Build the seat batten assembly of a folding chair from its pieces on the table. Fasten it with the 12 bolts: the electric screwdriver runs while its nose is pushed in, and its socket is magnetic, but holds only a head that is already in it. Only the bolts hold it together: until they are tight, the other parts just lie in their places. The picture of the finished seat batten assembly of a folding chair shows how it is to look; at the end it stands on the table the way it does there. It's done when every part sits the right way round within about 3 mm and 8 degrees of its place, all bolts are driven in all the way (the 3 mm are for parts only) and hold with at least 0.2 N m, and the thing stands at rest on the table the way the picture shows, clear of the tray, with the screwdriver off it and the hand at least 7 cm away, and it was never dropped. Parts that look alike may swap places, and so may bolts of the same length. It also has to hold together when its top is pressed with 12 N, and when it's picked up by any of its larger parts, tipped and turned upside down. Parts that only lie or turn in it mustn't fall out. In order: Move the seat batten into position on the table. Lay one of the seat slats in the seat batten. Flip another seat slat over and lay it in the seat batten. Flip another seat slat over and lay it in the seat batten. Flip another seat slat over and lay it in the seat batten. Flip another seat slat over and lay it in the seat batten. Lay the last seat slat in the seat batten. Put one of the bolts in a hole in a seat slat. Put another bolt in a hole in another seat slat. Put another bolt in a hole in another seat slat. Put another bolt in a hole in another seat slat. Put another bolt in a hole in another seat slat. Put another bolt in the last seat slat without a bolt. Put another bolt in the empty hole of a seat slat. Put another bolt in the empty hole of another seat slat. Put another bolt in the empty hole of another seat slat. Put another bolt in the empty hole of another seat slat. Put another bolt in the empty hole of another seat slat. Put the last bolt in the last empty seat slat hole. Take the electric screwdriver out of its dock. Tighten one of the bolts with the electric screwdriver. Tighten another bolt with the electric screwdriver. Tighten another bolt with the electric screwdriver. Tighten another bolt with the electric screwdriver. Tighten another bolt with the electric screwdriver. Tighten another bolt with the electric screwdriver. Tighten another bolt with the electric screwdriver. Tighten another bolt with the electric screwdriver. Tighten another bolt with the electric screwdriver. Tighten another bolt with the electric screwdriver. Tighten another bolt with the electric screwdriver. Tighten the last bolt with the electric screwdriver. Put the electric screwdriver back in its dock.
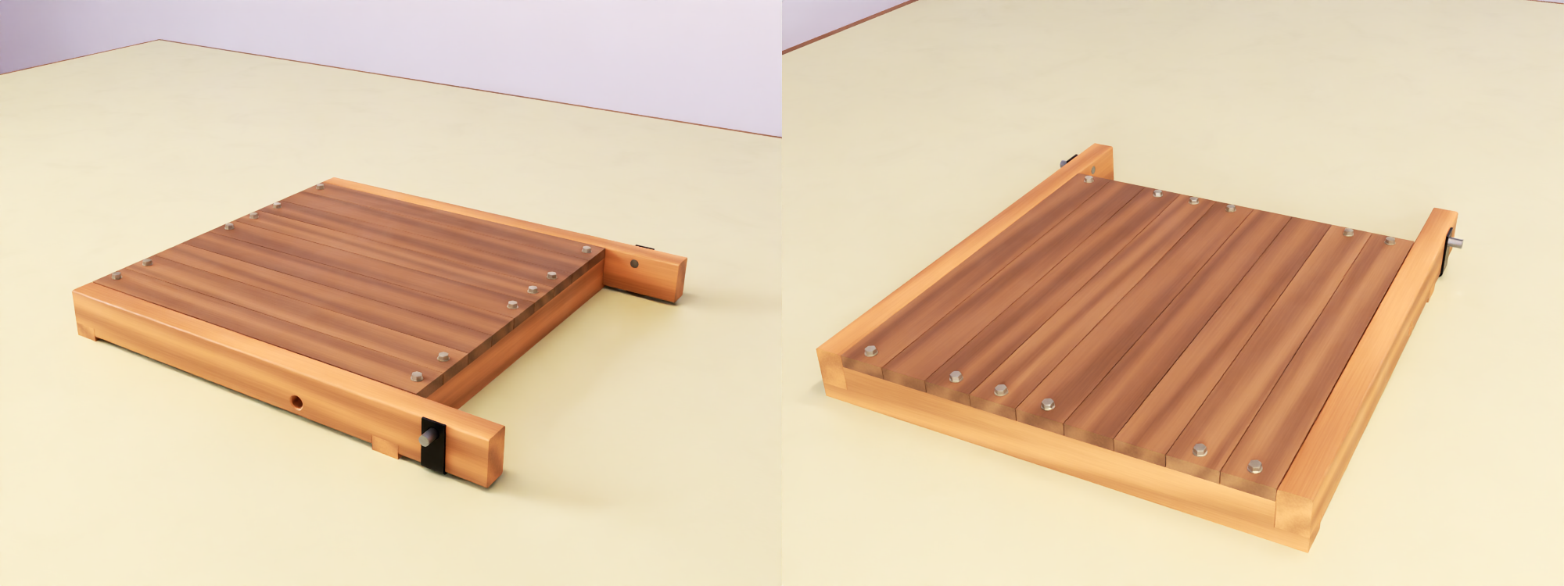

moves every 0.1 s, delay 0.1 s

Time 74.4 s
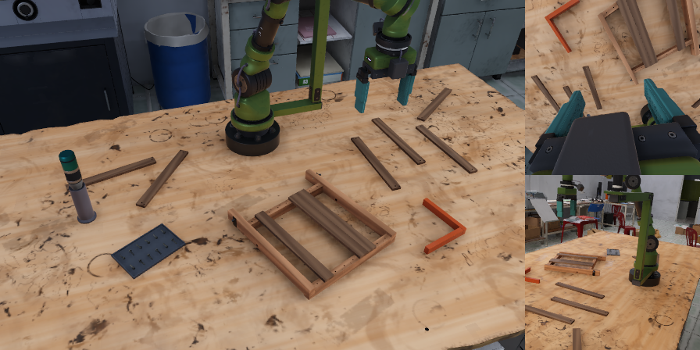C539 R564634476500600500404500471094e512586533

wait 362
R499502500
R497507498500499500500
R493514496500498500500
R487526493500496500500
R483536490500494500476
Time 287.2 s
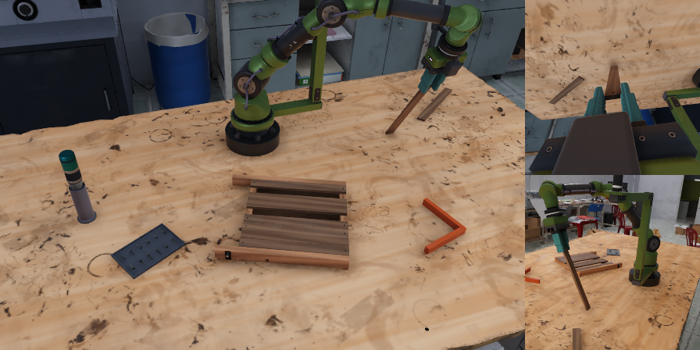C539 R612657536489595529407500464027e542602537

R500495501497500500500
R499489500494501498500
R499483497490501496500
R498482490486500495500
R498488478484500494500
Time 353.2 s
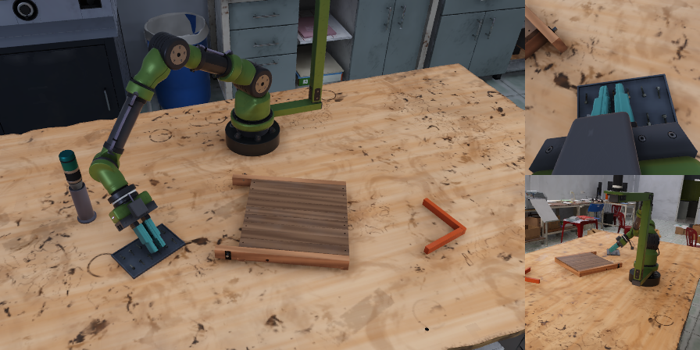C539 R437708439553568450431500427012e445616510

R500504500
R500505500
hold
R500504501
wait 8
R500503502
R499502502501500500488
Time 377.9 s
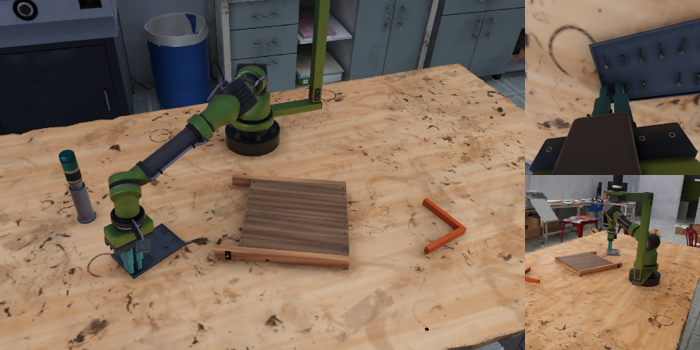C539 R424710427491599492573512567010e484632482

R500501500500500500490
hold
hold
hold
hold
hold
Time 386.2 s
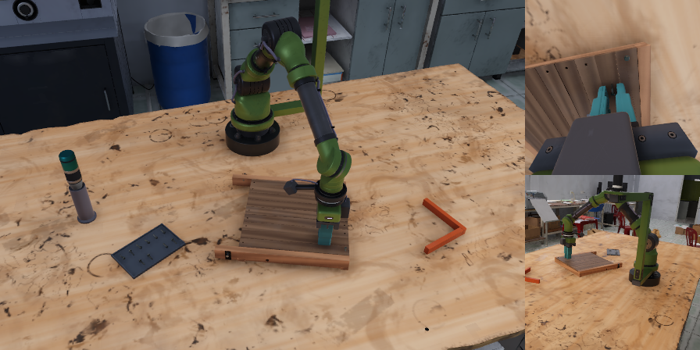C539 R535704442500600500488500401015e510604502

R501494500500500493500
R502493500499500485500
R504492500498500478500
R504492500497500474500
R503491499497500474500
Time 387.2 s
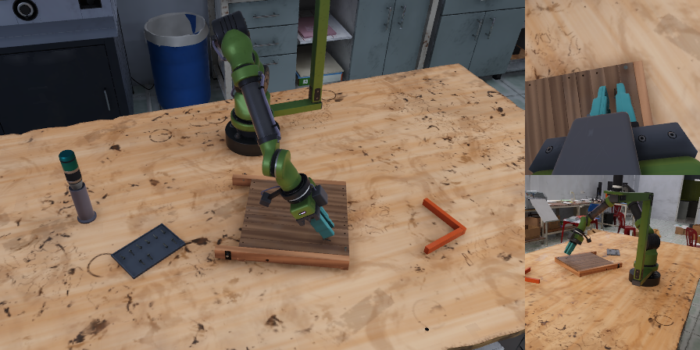C539 R537697441556583493489500401015e481602502

hold
hold
hold
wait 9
R500501500500501498497
R500504500499503495500
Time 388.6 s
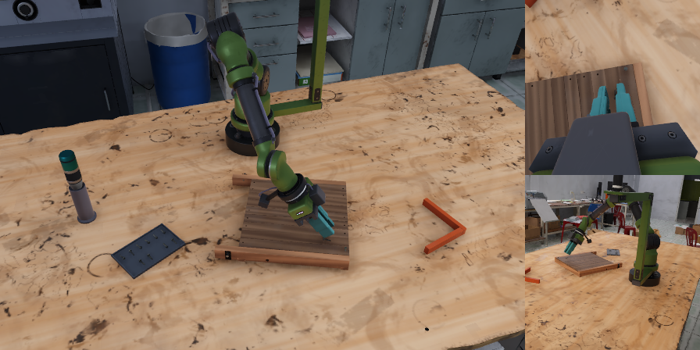C539 R537696441559580493488500401015e479603502

R499506499498505491507
R499508499498507488500
R499509499498507489500
R500508500499505493500
R500506500
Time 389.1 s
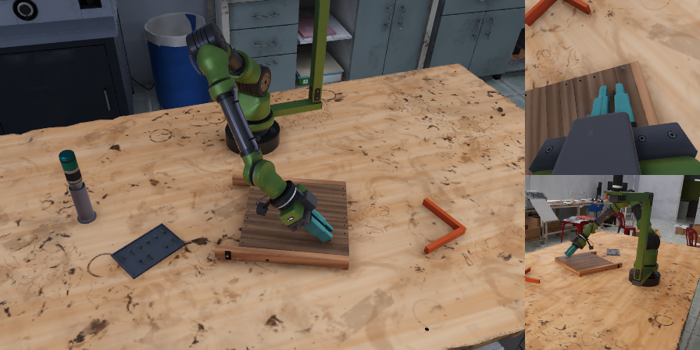C539 R537700441571569484478500402012e468608501

hold
hold
hold
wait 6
Re492505500
hold
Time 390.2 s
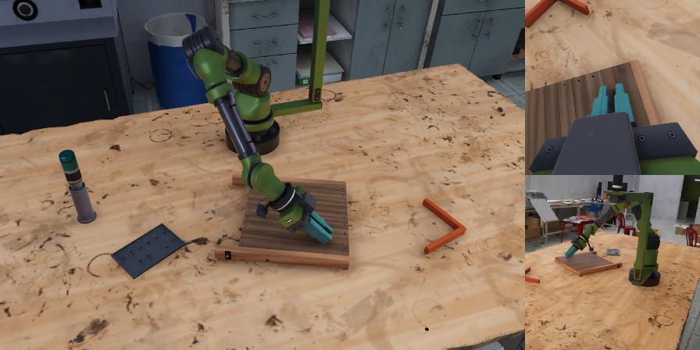C539 R537701441571568483477500403012e466610500

R500501500
R500502500
R500503500
R500504500
hold
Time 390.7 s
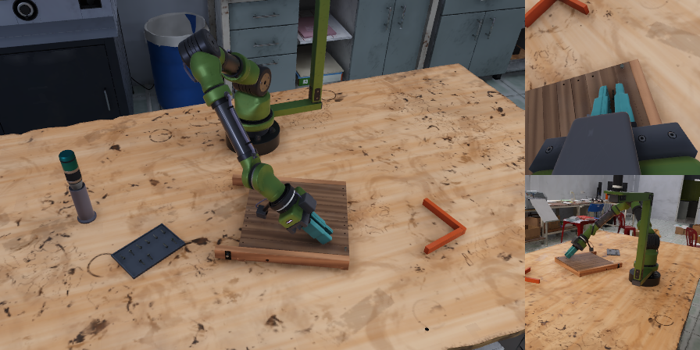C539 R537702441571568483477500403012e464611500

hold
hold
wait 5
Re493506499
hold
R499503500
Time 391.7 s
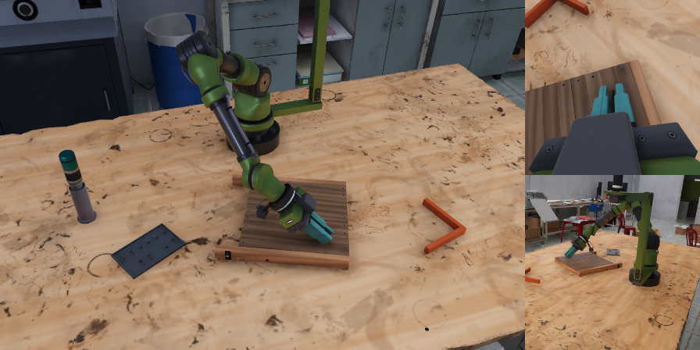C539 R537702441572568483477500403012e462612500

R499502500500500500488
hold
hold
hold
hold
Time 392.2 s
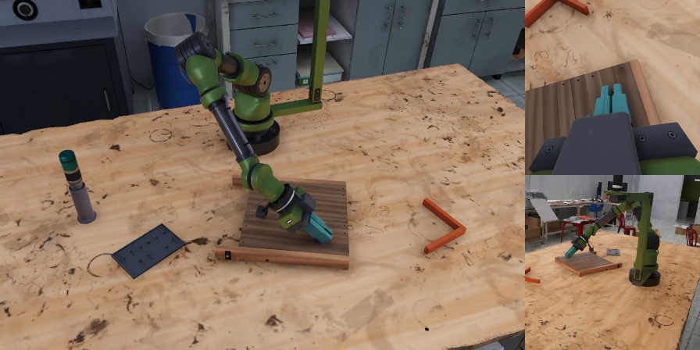C539 R537702441572567483477500403006e461613500

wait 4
Re497503499
hold
hold
R500500501
R500494501
R502489501502500504500
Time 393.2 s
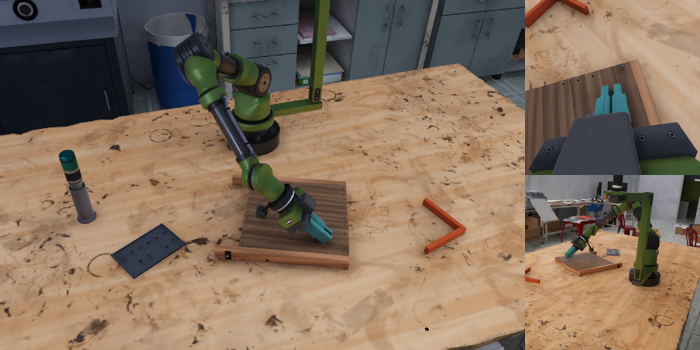C539 R537702441572568483478500403006e460614500

R506489503505498514500
R510491504507497523500
R512494504507497527500
R513497504506497528500
R513499504506497528500
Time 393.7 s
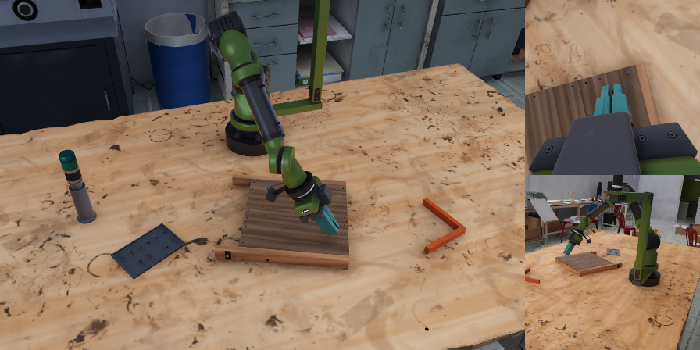C539 R540697443550586493480503402006e484601503

R512500504505498528500
R511501504505498529500
R511501504504497529500
R511501504504497529500
R511501503503497529500
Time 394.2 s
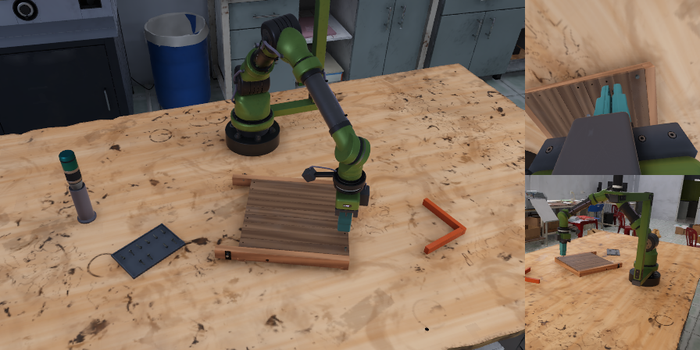C539 R547697444499600504483503401006e512604502

R511501503503497529500
R511503503502497527500
R510505503501497524500
R507508503501498518500
R504509502501499509500
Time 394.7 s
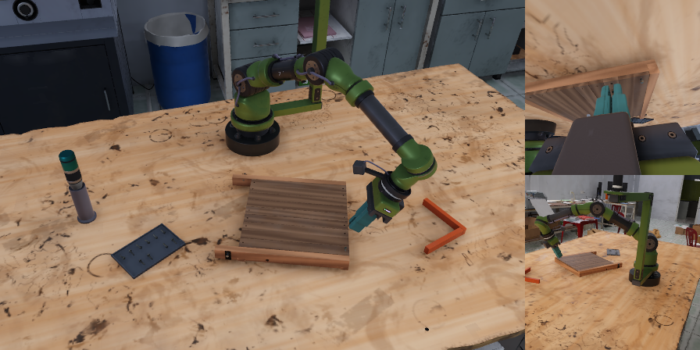C539 R553697446450586507487500401006e536624501

R501508500500500503500
R500505500
hold
hold
hold
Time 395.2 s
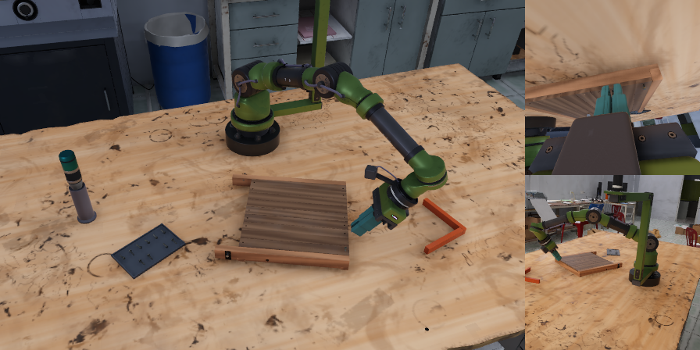C539 R554701446442581506488499401006e540631501

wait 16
R499500500
R495500501
R491501501
R491502501
R494502500
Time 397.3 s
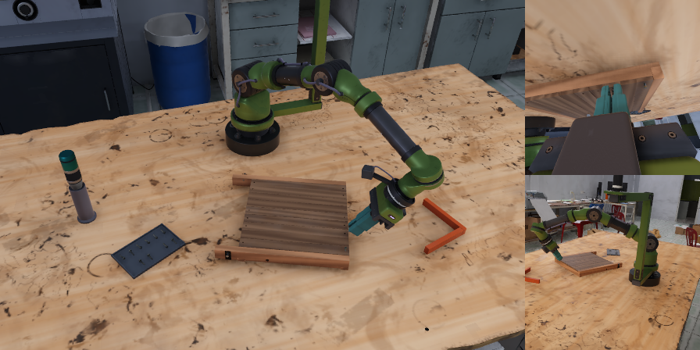C539 R552701446443582507488500401006e539629501

R497502500
hold
hold
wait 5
R500501500
R500502500
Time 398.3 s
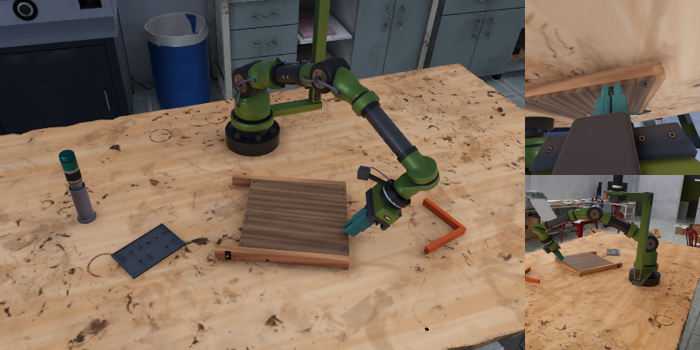C539 R550702447443582507488500401006e538628501

R500502500
R500502500
hold
hold
R500501500
hold
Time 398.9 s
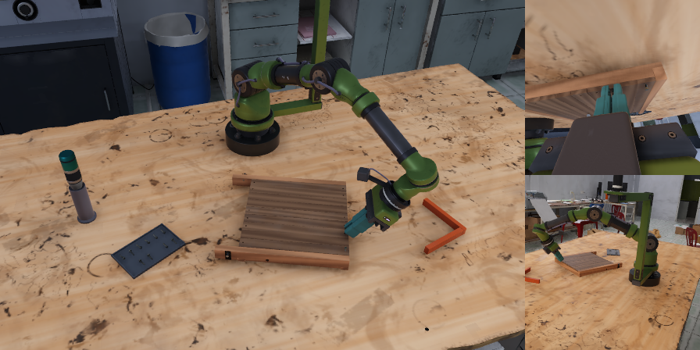C539 R550702446443582507488500401006e539628500

R500501500
R500501500
hold
R500501500
hold
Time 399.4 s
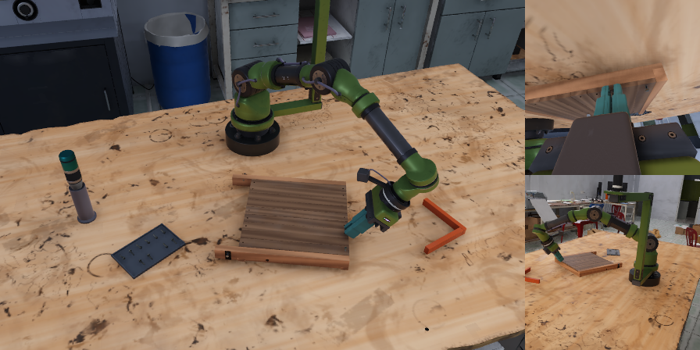C539 R550703446443582507488500401006e539628500

hold
hold
hold
R500500500500500500514
R500500500500500500504
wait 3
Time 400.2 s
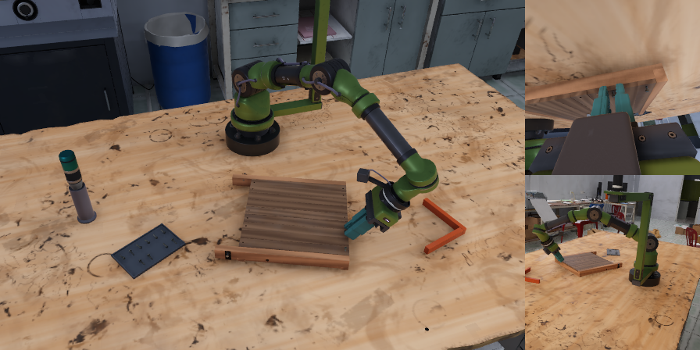C539 R550703446443582507488500401015e539628500

R500499500
R500497500
R501494500
R502492500
R502493500
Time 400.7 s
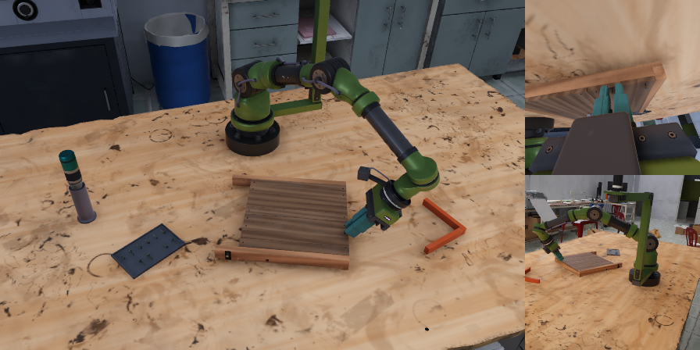C539 R550701447443582507488500401010e539628501

hold
hold
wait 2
Re505501503
hold
hold
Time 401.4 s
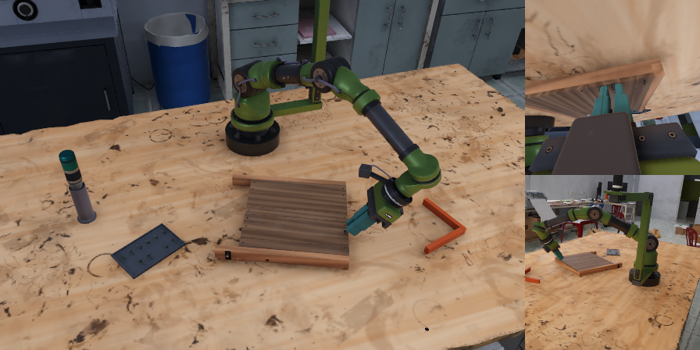C539 R551700446442582507488500401010e539628501

hold
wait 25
R499497500
R498492499
R489489497501502498500
R474490495501504496500
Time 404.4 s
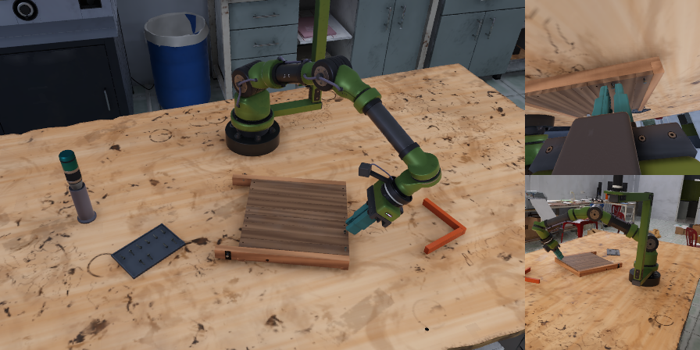C539 R550699446442582507488500401010e540627502

R461495494501505495500
R455498494501506494505
R453500493501507493500
R452501492500507493500
R452502492500507493500
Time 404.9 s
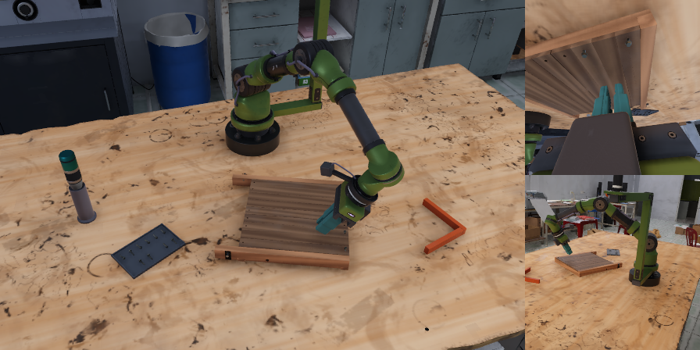C539 R533696444451586513480503402010e526615500

R453502493500507492500
R453501493499507492500
R452501492498508492500
R452501492498508492500
R452502492497508493500
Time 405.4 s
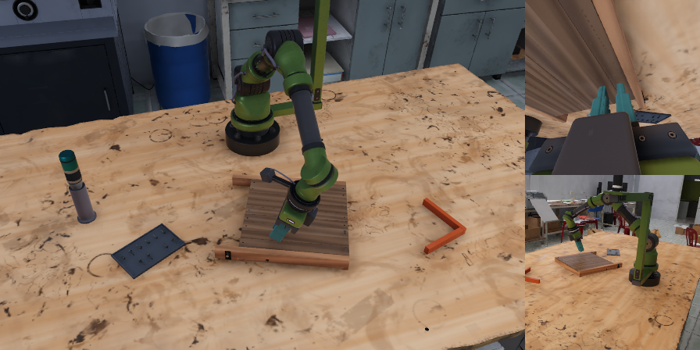C539 R504697440468593518466506406015e509608498

R452502492497507493500
R451502492496507493500
R451502491496508493500
R451502491496508493500
R451502491495507494500
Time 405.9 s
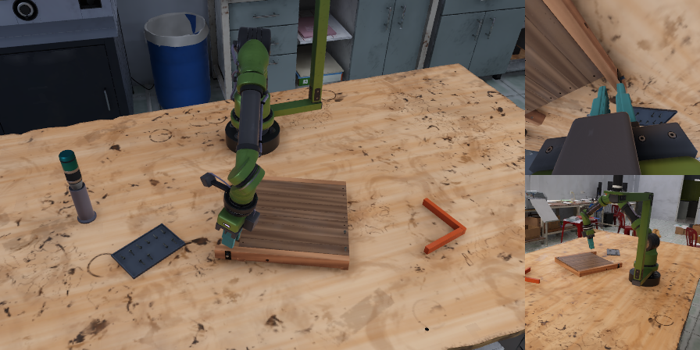C539 R477698436483597515453506412015e493607496

R452502491495507495500
R452502491495506495500
R452502491494506495500
R453503491494506496500
R455505491495506497500
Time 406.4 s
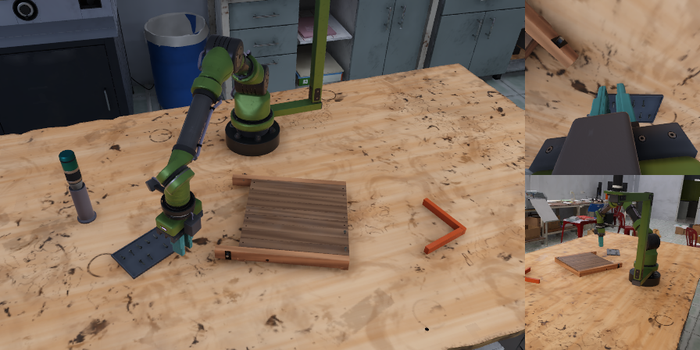C539 R453699431495600508444504417015e476612495

R462508492496505498500
R472511494497503498500
R483512496498502499500
R493511499
R499507500
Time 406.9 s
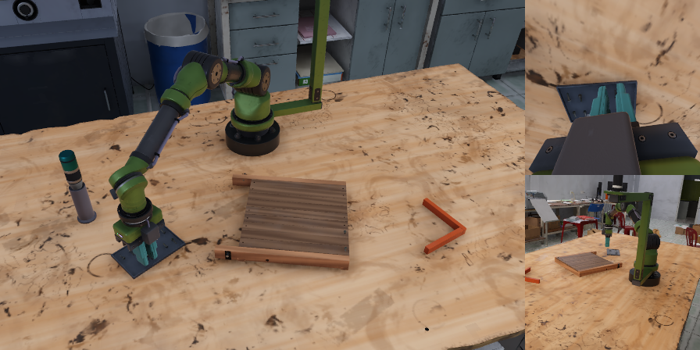C539 R433703428501600501437501423015e465620493

R500503500
hold
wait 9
R500500500500500500497
R499501501499500500507
R496503504
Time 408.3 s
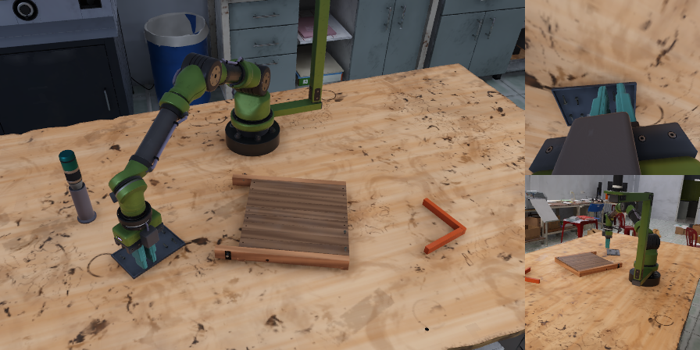C539 R432706428500600501436501423015e465621492

R492505507
R489506510500499500500
R490508509
R493508506
R496508504
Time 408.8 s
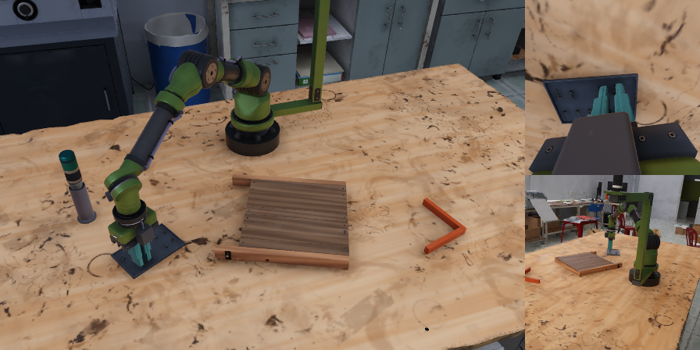C539 R429708431500600500437500422012e462620494

R498506502
R500504500
R500502499500500500488
hold
R500500500
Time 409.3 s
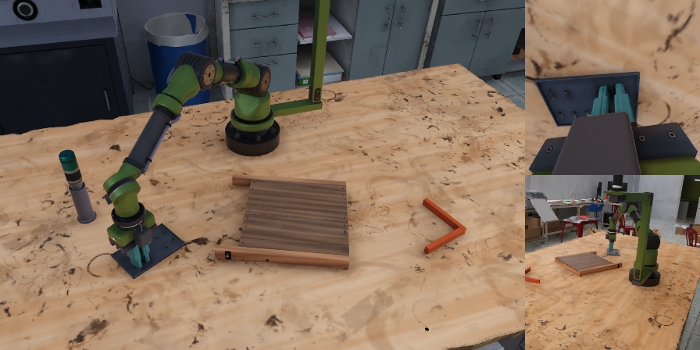C539 R427711432500600500437500422012e461621494

hold
hold
hold
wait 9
R501495500
R502489500
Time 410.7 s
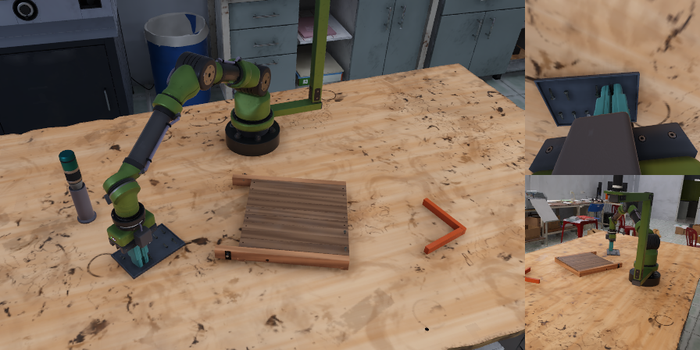C539 R427711432500600500437500422006e461621494

R511482501500498500500
R525479503500496500500
R538482504500495500500
R546488504500494500500
R550493505501493500500
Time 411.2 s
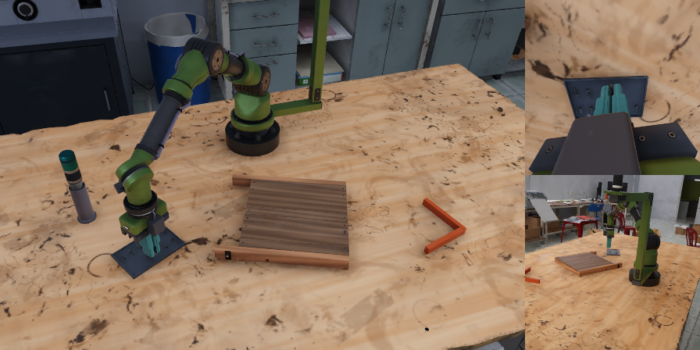C539 R437703433500600499441499419006e467612497

R551496505501492500500
R551496505500492500500
R551496505500492500500
R550496505500492500500
R550497505500492500500
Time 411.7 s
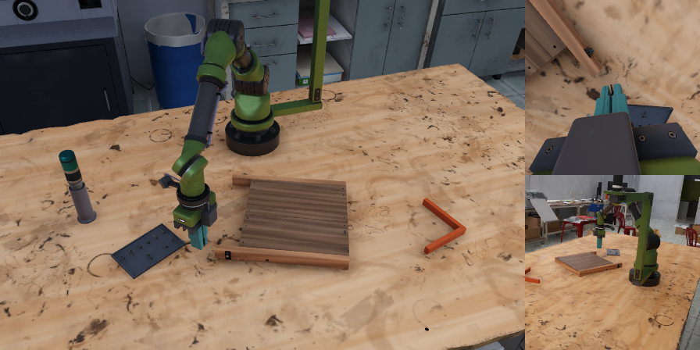C539 R462700435500600499452499412006e480603501

R551496505501492500500
R551496505501492500500
R552496505500491499500
R552497505500491499500
R551496505500492500500
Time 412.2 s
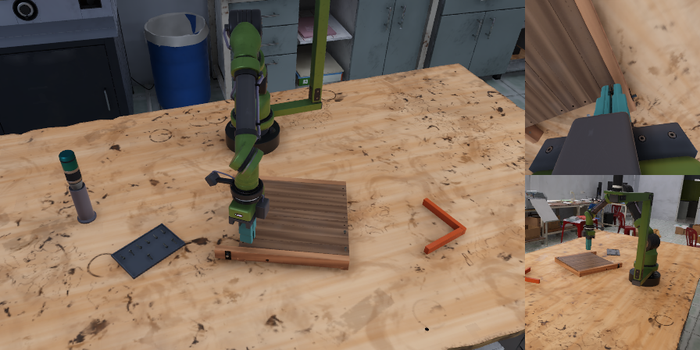C539 R493698438500600500468500405006e491599504

R551496505500492500500
R550497505500493500500
R549499505500493500500
R546501504500494499500
R541504504500495499500
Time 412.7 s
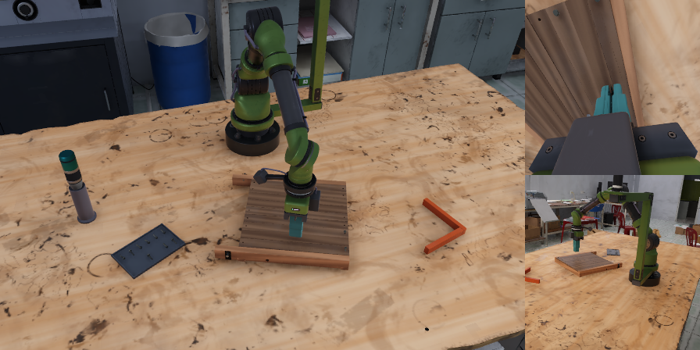C539 R520696440499600500482500402006e501600505

R530509503500496500500
R519513502500497500500
R510513500
R504510500
R500506500
